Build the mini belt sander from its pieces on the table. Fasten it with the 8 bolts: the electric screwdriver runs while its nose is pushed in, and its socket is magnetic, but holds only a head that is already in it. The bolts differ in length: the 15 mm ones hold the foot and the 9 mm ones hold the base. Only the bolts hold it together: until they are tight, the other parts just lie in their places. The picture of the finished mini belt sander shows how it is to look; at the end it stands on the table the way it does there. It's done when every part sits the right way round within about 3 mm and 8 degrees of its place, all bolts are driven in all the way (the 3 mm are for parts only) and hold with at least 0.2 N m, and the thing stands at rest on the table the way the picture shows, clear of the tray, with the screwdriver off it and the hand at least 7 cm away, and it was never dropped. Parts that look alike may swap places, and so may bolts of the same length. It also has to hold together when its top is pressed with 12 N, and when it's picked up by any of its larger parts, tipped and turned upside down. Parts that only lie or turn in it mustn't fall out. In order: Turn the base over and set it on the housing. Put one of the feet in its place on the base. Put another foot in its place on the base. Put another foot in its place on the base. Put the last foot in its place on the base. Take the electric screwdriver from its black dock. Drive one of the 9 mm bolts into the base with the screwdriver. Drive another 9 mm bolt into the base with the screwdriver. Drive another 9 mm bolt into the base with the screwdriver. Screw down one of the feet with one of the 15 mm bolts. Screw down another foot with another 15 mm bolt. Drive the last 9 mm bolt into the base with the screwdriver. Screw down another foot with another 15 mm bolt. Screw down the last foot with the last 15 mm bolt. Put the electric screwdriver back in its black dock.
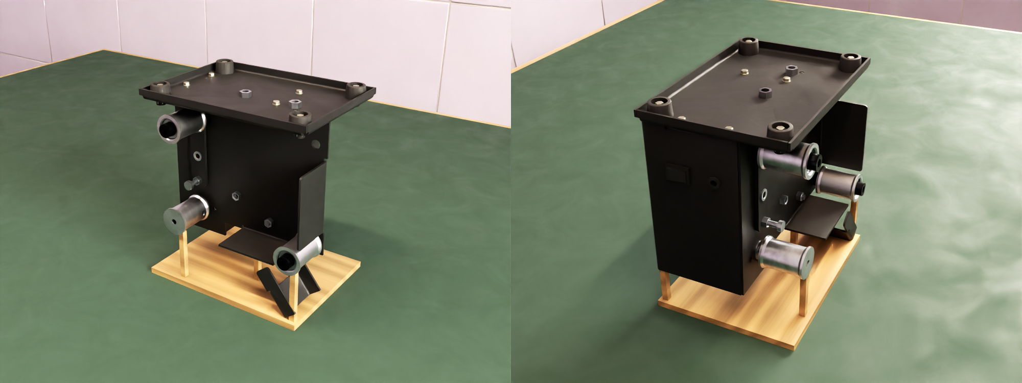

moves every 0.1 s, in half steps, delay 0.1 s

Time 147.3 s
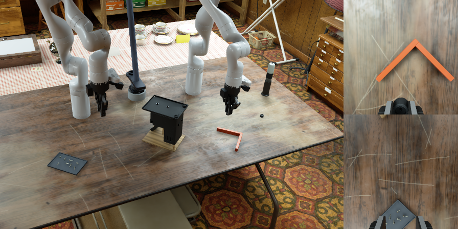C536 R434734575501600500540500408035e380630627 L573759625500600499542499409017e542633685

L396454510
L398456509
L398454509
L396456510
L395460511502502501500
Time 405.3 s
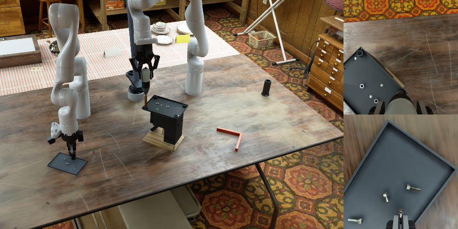C536 R401793571502600500474500597002e398640604 L478710610509595471405500468036e522631694

R531468515504470484500 L518448501502508501500
R537466516504464481500 L526454499500512500500
R543468518506458478500 L533452498500516500500
R545468519504456477500 L541446496500520500500
R542470519502456476500 L544448495500522500500
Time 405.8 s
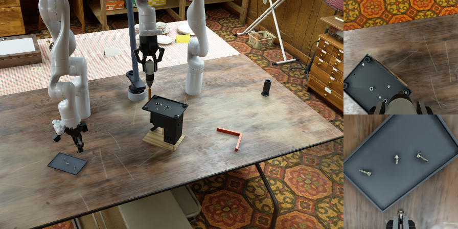C536 R411785575515599507445503584002e386638609 L484698610506595471402500479036e528629697

R545470521500456475500 L540454495499520502500
R546470520501458473500 L533464498500516500500
R547472522500458472500 L523474499500510500500
R545472521498458471500 L512484500500506500500
R546470520494458469500e447512495 L505492499
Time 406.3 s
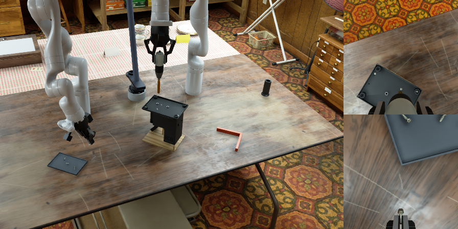C536 R422777581532593516420518557002e376638610 L492689610501595470400499493036e533628700

R546470520494460469500
R545470521492462470500
R543468522490462469500
R542468519488462468500 L500498500
R545470519489462466500
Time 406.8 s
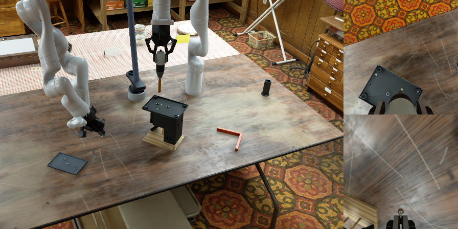C536 R434768586548584523413543523002e365641609 L493689609501595470400499494036e533628700

R545470519487464467500
R545470521485466466500e446532481
R545470521485466466500
R544470520483466465500
R544468520481468464500
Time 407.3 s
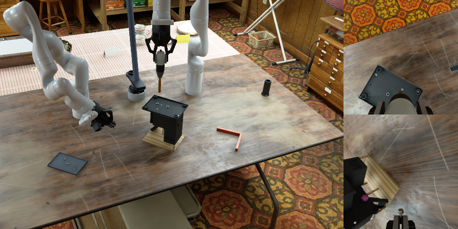C536 R446760591562572531427568488002e353649604 L493689609501595470400499494036e533628700

R545468521481472464500
R545468521481474464500
R544468520480474463500
R543468522477474464500
R543470522477476464500
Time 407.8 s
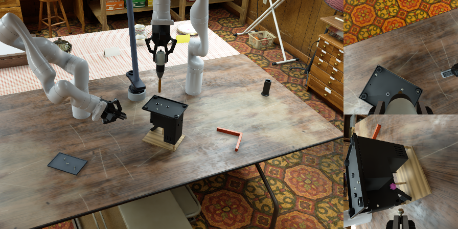C536 R457752597574556537458581459002e342661597 L493689609501595470400499494036e533628700

R543468522478478462500
R542468519478480462500
R542470519476482461500
R542474519476484461500
R544476520474486460500
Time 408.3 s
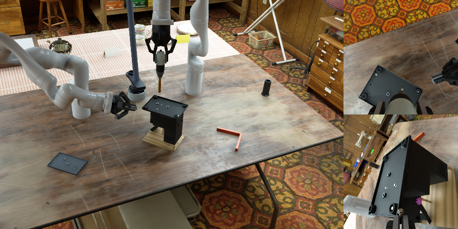C536 R468744602582539541495577437002e334680587 L493689609501595470400499494036e533628700

R544480520474486460500
R544484520476488461500
R545488519477490464500
R544494520481492469500
R541500521484494475500
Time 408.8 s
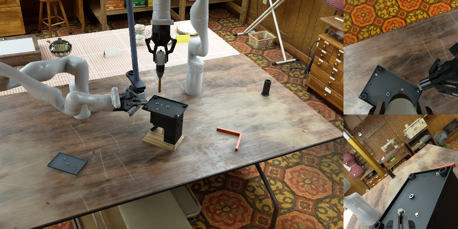C536 R480740607587519545527557423002e335706575 L493689609501595470400499494036e533628700

R536500518489496482500
R532500516493498489500
R527502513
R521504512499500497500
R514502508
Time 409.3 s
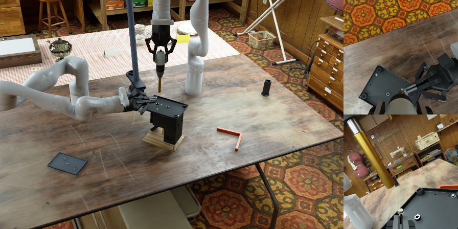C536 R489740611588512546535548420002e341717569 L493689609501595470400499493036e533628700

R509502505
hold
hold
hold
hold
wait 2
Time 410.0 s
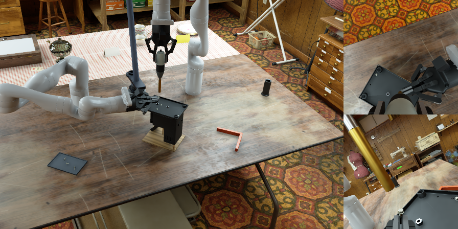C536 R490740612588512546536548420002e342717568 L493689609501595470400499493036e533628700

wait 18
L499500502
L499504502
L498512503
L495520504
L495524504
L498522503
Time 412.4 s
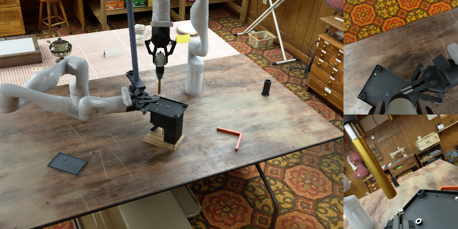C536 R490740612588512546536548420002e342717568 L492692610501595470400499493036e533628701

L501516503
L502510501
R500498500 L502506501
L503504499
L503504499
